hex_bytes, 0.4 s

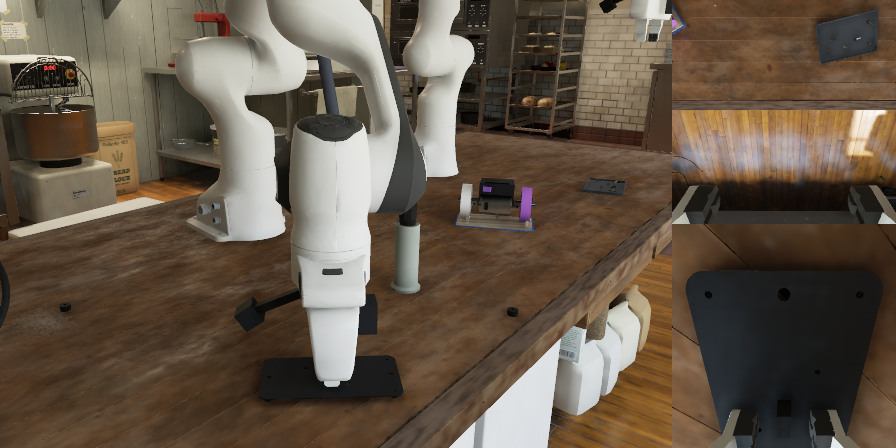R -7 372 624, 0 100 -1, -4 1 100, 32. L 681 10 1372, 0 100 0, 65 0 76, 80. Camera 396, 0 30 95, 100 0 0

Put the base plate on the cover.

800800800800800800FFF800800800800800800000
